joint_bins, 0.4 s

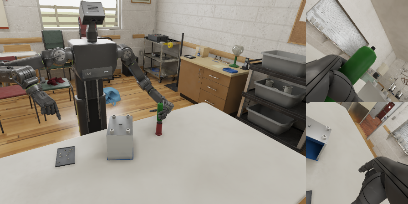R joints 21 81 -14 117 90 -63 -6, 453 -331 317, 0 0 -100, 82 57 0, 61, tips 13 -10 103, 13 89 104, 5 37 63, -8 34 55, -18 33 50. L joints -7 34 1 79 145 -66 -31, 430 254 169, -1 -100 6, -97 0 -23, 81, tips 12 11 103, 18 -87 105, 3 -90 106, -10 -90 102, -23 -85 87. Torso joints 783. Base. Camera 1346 -381 791, -75 50 -44, 53 84 5

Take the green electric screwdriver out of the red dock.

128 128 128 128 128 128 128 192 128 128 128 128 128 128 128 128 128 128 128 128 128 128 128 128 127 128 130 127 129 128 255 128 128 128 128 128 128 128 128 128 128 128 128 128 128 128 128 128 128 128
